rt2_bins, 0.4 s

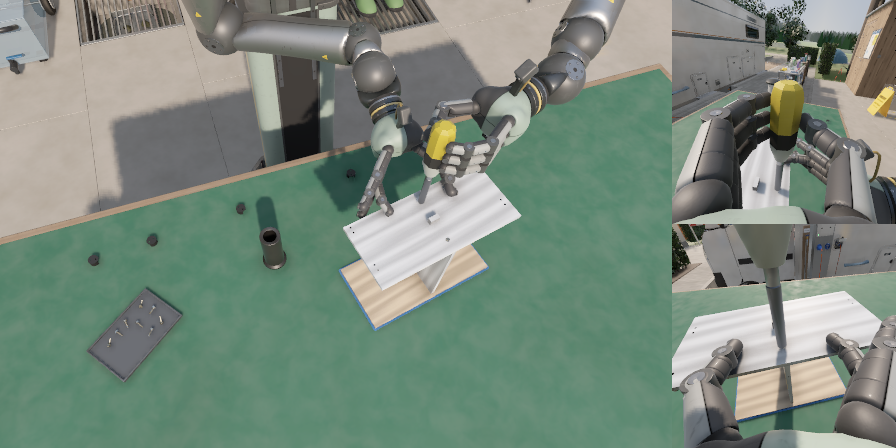R 509 52 965, 95 0 -31, 0 -100 -1, 97, tips 0 -58 145, 23 101 130, 0 56 146, -23 97 134. L 515 59 1108, 25 -97 -1, -97 -25 1, 27, tips 0 24 145, 23 -20 147, 0 -21 146, -23 -21 146. Base. Camera 863 -233 1634, -46 18 -87, 33 94 2

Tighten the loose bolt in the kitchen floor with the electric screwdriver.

0 128 128 128 128 128 128 58 128 128 128 128 128 128 128 128 128 128 128 128 128 128 132 128 128 128 231 128 128 128 128 128 128 128 128 128 128 128 128 128 128 128
